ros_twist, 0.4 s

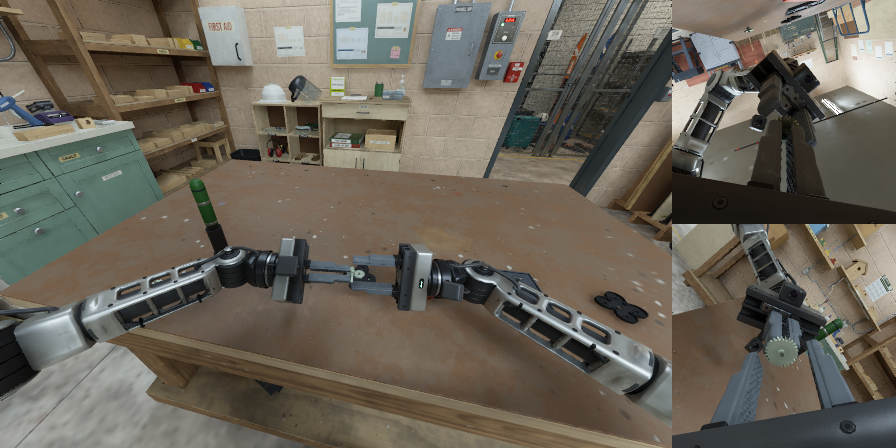R 416 -13 134, 0 100 1, 38 -1 92, 40. L 412 14 135, 0 -100 -1, 86 -1 51, 7. Base. Camera 128 7 444, 82 6 -57, 8 -100 0

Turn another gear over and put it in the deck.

right_twist: {linear: {x: 0.000, y: 0.005, z: -0.002}, angular: {x: 0.00, y: 0.00, z: -0.02}}
right_gripper: {position: 0.000}
left_twist: {linear: {x: 0.000, y: 0.000, z: 0.000}, angular: {x: 0.00, y: 0.00, z: 0.00}}
left_gripper: {position: 0.000}
cmd_vel: {linear: {x: 0.000, y: 0.000}, angular: {z: 0.000}}
